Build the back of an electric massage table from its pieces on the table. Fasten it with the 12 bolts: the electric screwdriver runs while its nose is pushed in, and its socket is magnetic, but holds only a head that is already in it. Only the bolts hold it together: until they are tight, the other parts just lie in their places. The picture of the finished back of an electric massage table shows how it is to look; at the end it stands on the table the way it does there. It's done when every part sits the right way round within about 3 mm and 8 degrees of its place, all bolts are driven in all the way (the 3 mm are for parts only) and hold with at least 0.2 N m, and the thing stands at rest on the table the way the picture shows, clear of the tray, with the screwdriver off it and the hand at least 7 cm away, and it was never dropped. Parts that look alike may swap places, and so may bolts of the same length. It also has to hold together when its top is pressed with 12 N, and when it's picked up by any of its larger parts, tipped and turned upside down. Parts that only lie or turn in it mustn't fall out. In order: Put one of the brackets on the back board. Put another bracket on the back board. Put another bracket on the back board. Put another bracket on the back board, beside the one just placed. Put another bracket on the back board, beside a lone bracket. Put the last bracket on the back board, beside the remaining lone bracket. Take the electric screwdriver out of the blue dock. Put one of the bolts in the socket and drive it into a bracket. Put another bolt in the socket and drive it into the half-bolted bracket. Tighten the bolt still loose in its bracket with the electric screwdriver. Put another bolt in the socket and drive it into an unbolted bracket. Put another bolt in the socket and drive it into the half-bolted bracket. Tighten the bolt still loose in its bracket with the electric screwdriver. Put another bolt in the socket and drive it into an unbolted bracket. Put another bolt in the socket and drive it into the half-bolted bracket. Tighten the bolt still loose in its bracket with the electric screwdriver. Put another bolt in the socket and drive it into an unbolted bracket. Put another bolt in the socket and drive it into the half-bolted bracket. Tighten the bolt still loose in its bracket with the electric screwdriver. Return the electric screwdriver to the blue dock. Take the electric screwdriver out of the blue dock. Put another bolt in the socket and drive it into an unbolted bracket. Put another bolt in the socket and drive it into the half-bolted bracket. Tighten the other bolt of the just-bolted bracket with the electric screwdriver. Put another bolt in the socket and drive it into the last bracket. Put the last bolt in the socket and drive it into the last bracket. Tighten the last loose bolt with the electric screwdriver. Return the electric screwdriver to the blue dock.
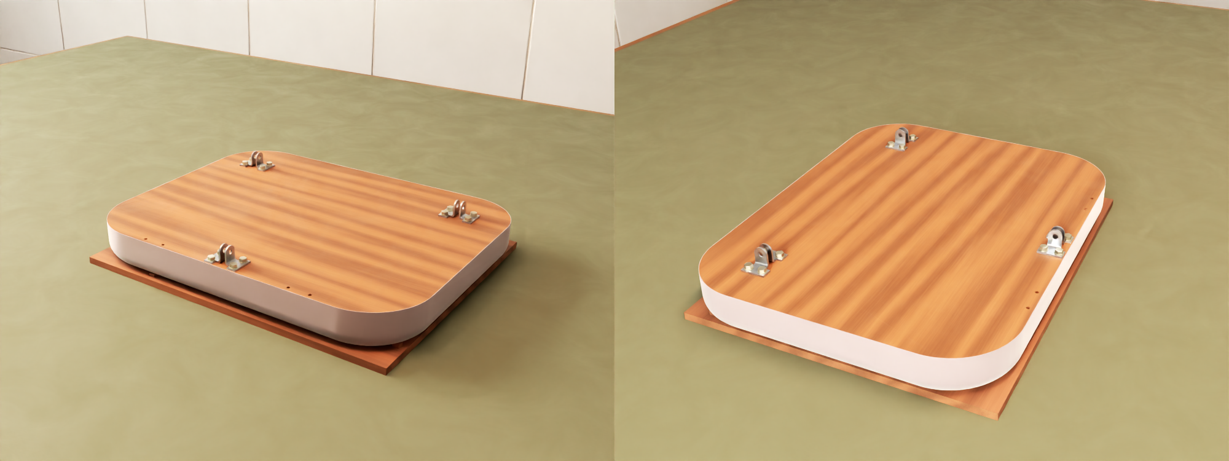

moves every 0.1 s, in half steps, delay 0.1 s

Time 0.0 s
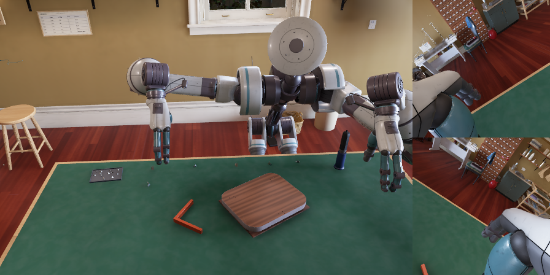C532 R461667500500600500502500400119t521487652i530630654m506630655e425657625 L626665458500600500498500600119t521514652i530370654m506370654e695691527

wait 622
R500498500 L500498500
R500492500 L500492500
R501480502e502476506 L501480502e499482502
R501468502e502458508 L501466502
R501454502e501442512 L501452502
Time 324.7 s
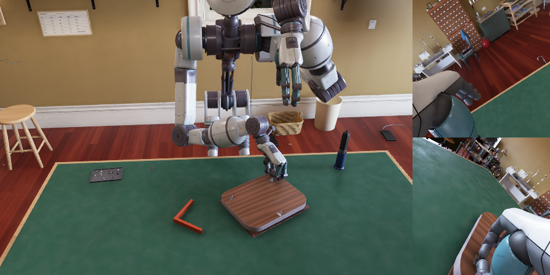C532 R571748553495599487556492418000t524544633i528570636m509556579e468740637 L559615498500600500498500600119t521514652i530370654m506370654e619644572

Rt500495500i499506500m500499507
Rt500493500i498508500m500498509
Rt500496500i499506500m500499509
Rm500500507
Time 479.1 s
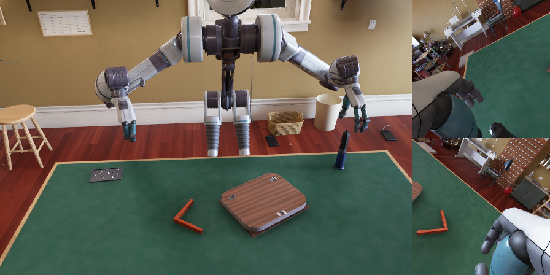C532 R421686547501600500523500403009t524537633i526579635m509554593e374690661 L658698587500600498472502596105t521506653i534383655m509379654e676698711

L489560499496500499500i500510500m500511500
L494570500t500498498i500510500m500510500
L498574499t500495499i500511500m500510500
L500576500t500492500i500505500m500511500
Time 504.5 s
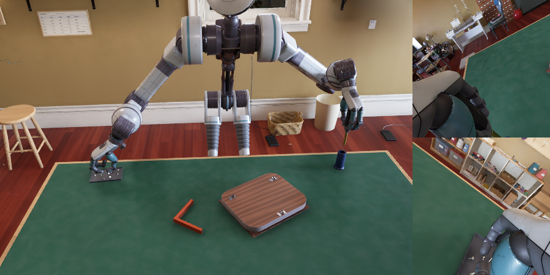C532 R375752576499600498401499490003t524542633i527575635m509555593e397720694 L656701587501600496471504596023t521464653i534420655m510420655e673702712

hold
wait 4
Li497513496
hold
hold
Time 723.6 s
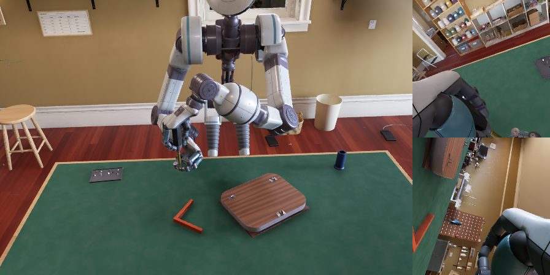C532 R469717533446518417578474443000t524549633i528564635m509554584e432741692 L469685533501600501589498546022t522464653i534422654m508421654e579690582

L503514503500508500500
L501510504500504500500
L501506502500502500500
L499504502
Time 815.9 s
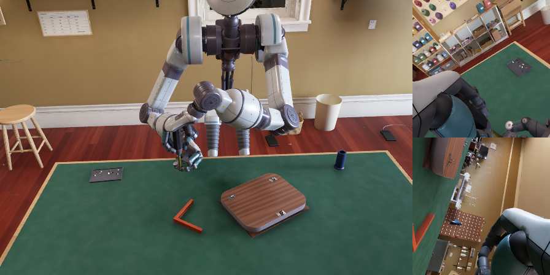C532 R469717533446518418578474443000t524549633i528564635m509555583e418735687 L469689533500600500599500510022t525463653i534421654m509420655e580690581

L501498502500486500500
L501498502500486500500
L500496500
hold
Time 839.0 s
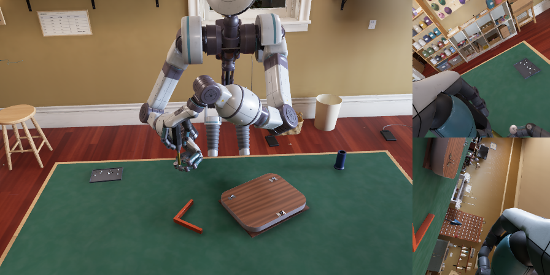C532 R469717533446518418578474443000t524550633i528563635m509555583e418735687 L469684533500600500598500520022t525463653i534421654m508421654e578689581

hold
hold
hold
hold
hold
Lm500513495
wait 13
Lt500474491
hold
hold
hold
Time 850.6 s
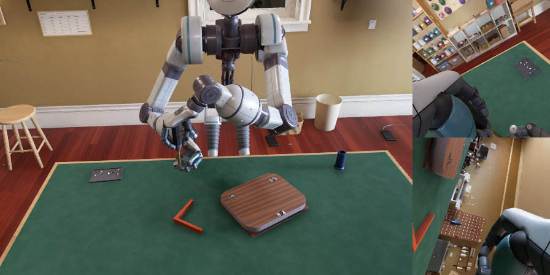C532 R469717533446518418578474443000t524550633i528563635m509555583e418735687 L469684533500600500598500520022t525463653i534421654m508420655e578689581

hold
hold
hold
Lt500474491
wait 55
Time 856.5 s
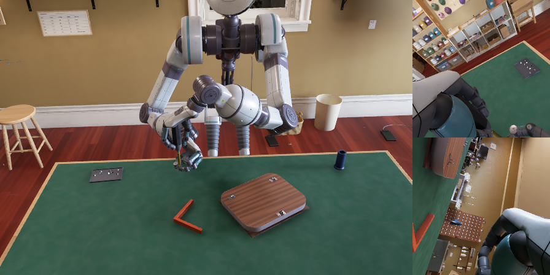C532 R469717533446518418578474443000t524550633i528563635m509555583e418735687 L469684533500600500598500520022t524463653i534421654m508420655e578689581

hold
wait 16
Li498514495
hold
hold
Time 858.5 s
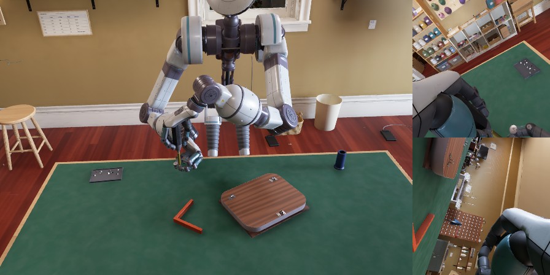C532 R469717533446518418578474443000t524550633i528563635m509555583e418735687 L469684533500600500598500520022t524463653i534421654m508420655e578689581

hold
hold
hold
hold
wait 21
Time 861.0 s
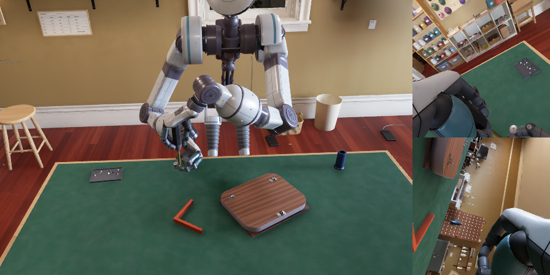C532 R469717533446518418578474443000t524550633i528563635m509555583e418735687 L469684533500600500598500520022t524463653i534421654m508420655e578689581

Lt501474491
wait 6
Lm500512495
hold
hold
hold
hold
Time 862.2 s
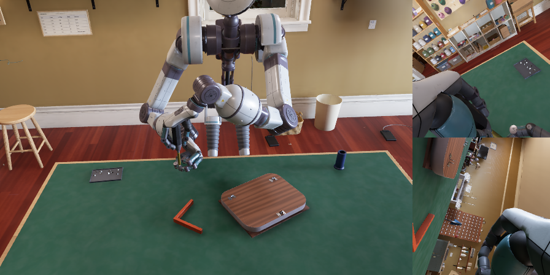C532 R469717533446518418578474443000t524550633i528563635m509555583e418735687 L469684533500600500598500520022t524463653i534421654m508420655e578689581

hold
hold
hold
hold
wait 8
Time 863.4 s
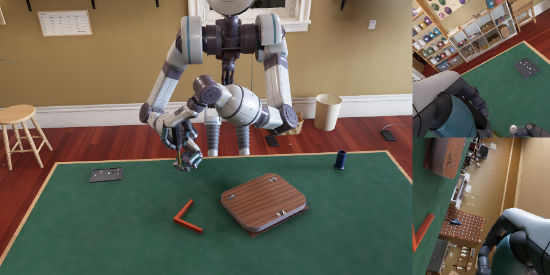C532 R469717533446518418578474443000t524550633i528563635m509555583e418735687 L469684533500600500598500520022t524463653i534421654m508420655e578689581

hold
hold
hold
hold
hold
hold
Lt502474491
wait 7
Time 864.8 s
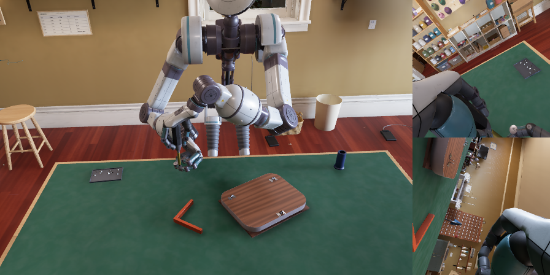C532 R469717533446518418578474443000t524550633i528563635m509555583e418735687 L469684533500600500598500520022t525463653i534421654m508420655e578689581

hold
Li497514495
hold
hold
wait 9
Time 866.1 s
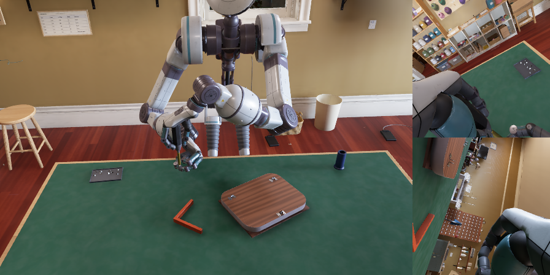C532 R469717533446518418578474443000t524550633i528563635m509555583e418735687 L469684533500600500598500520022t525463653i534421654m508420655e578689581

hold
hold
Lt501474491
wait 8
R501500502 L500494500
R505500509t500500499i499502500m500500503 L502484499500498500500e508486492
R507498517502500499500t500495500i499508501m500500507 L508472500500494500500e520470482
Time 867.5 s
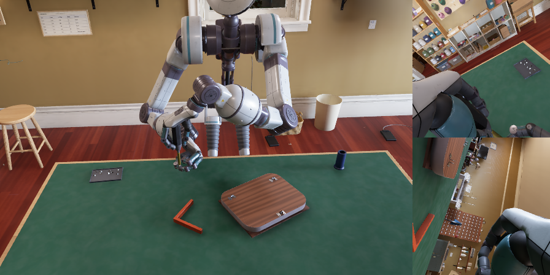C532 R469717533446518418578474443000t524550633i528564635m509555583e418735687 L469684533500600500598500520022t525463653i534421654m508420655e579688580

R503496526507502504500t500492501i499511501m500500504 L520456497499490498500e531456477
R490496532517504508500t500493500m500500503 L535446490499486498500e539452477
R470496535528508513500m500500505 L553444481502482499500e560442477
R450498537540510518500 L572456474502480499500
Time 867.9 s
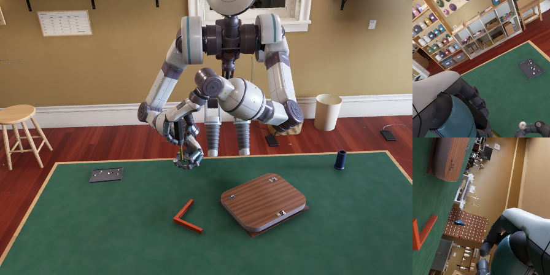C532 R469717538445521419578480441000t524543634i527574636m509554588e414732688 L473676532501600500597499526022t525463653i534421654m508420655e584681577

R433504535552510523500t500499500 L587472470501478498500
R419514537561510525500 L595494470501478498500e572500507
R410518535565510524500 L599506467502478499500
R410520533568506521500 L599516467500478500500
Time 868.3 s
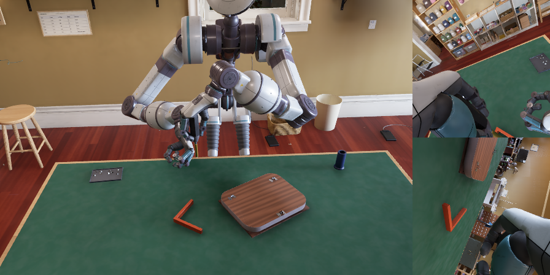C532 R456719546436536432575512435003t524542633i527575636m509554593e395718678 L489671527502600501591497540022t525463653i534421654m508420655e598676576

R407520532569504516500 L597522467500480500500
R405520530568500513500 L595528468499480498500
R401522531569498508500 L593532468501480498500
R398524530569496504500 L592536471499478498500
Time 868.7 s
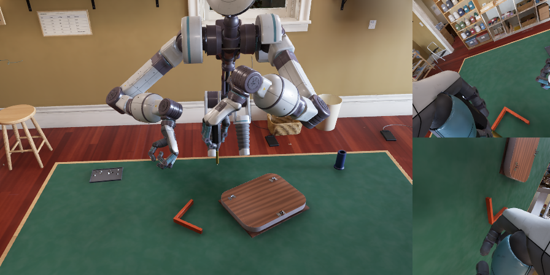C532 R434724555429555456570552452003t524541633i527575636m509554593e377696667 L511676519502600501583497555022t525463653i534421654m508420655e616681582

R398526530568492498500 L592540473499478498500
R398526530564490491500e467438493 L593544475500480500500e551534542
R397526532560488484500 L591546475500480500500
R397530532556486478500 L589550476500480500500
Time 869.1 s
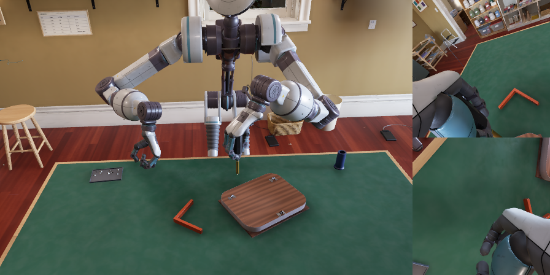C532 R417730561432569476573566481003t524541633i527575636m509554593e371685665 L528684514502600502575497566022t525463653i534421654m508420655e625685588

R394532531550482472500 L588550474498480499500
R395534533544480465500e484472511 L588550472498480501500
R393534533538480458500 L586552472498480501500
R394536535532478452500 L586556472500480500500
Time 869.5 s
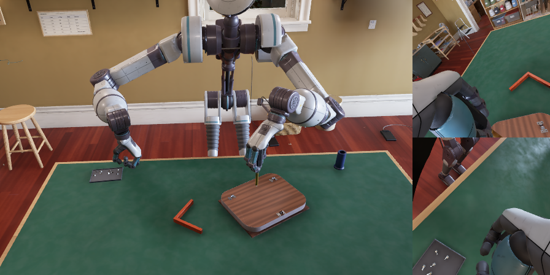C532 R394738570451587497586548516003t524541633i527575636m509554593e366675668 L549696507501600502564498577022t525463653i534421654m508420655e638692599

R391536534523478448500 L583556471498480501500
R397542532514478446500 L577560473498480501500
R412546528507480450500e510516491 L566558478498482501500
R430542523502484456500e507508481 L553550481498486501500
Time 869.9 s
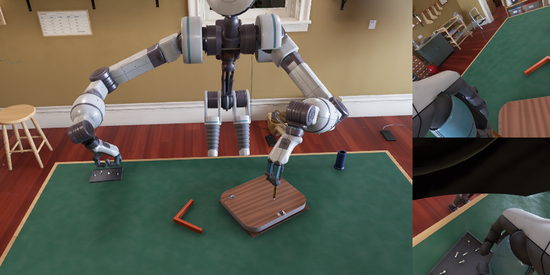C532 R377745577482598505593515534003t524541633i527575636m509554593e365675669 L563707502500600501554499584022t525463653i534421654m508420655e643695605

R451534518502490468500 L536538488498490501500
R470526512501494481500 L519526495499494498500
R487514506500498492500 L508508498499496498500
hold
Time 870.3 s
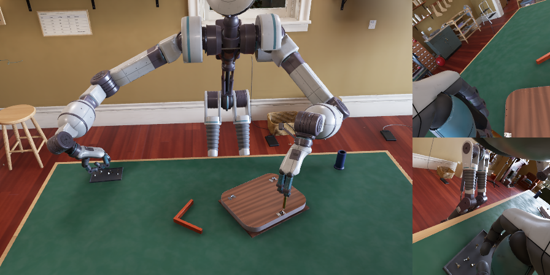C532 R367752580507600506590491542003t524541633i527575636m509554593e367678666 L572716499500600501547499588022t525463653i534421654m508420655e646697610

hold
hold
hold
hold
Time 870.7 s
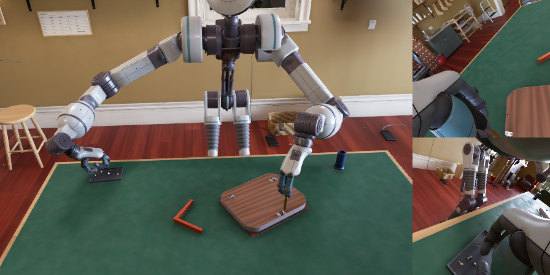C532 R367752581508600505590491542003t524541633i527575636m509554593e367678665 L572716499500600501546499589022t525463653i534421654m508420655e646697610

hold
hold
hold
hold
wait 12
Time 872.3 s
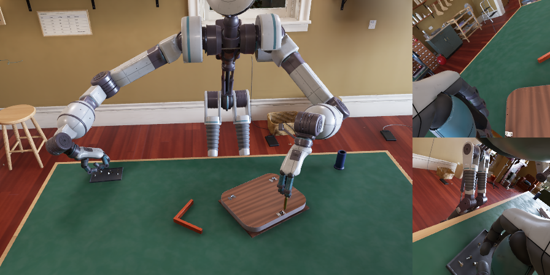C532 R366752581507600505590491542003t524541633i527575636m509554593e367678665 L572716499500600501546499589022t525463653i534421654m508420655e646697610

hold
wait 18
Li497514496
hold
hold
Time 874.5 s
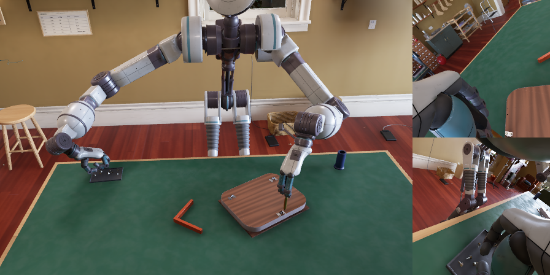C532 R366752581507600505590491542003t524541633i527575636m509554593e367678665 L572716499501600501546499589022t525463653i534421654m508420655e646697610

hold
Lt500474491
hold
hold
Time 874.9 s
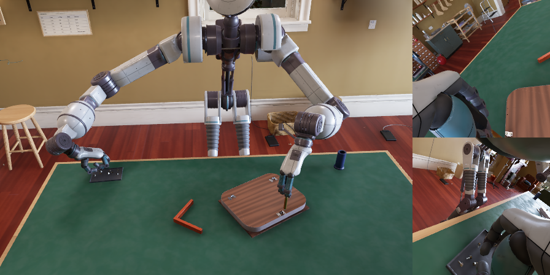C532 R366752581507600505590491542003t524541633i527575636m509554593e367678665 L572716499501600501546499589022t524463653i534421654m508420655e646697610

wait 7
L501500502i498513496m500513494
R499502504 L499500504
R500504506 L498502507
R501506510 L497506511
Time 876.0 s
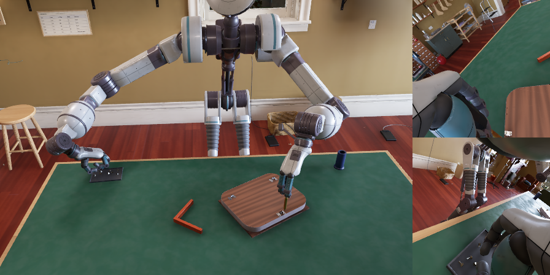C532 R366753581507600506590491542003t524541633i527575636m509554593e367678666 L572716500500600501546499589022t524463653i534421654m508420654e646697610

R502510514499498498500 L497510513498500501500
R503514518 L497514513
R503516518500498500500 L499512511
R502516514 L500510506
